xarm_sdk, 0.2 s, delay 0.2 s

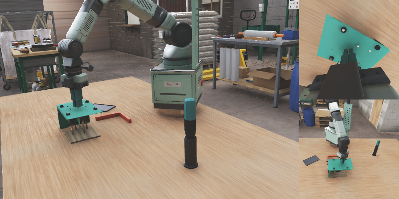R 333 378 146, 0 0 -100, 99 -11 0, 6. Camera -294 1335 479, 30 -91 -29, -95 -30 -5
arm.set_servo_cartesian([332.8, 378.2, 145.7, 179.9, 0.1, 83.6])
arm.set_gripper_position(57)

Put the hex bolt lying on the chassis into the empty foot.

arm.set_servo_cartesian([328.7, 379.5, 145.8, 179.9, 0.1, 101.2])
arm.set_gripper_position(116)
